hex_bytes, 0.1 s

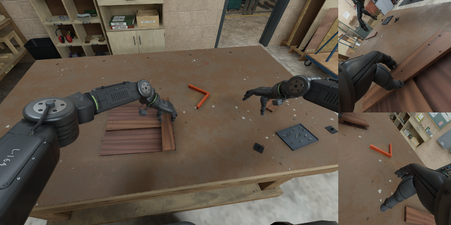R 366 484 458, -1 100 0, -46 0 89, 81, tips 13 -10 103, 18 89 104, 3 90 105, -11 90 102, -24 88 86. L -11 554 434, 1 100 0, -100 1 -7, 37, tips 13 -12 105, 20 -62 106, 5 -62 105, -9 -36 47, -18 -35 43. Base. Camera 587, 0 76 65, 100 0 0

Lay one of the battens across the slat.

800800800800800800000800800800800800800800800800800800800800800800800800800800800800B93800800800800800800800800800800800800800800800800800800
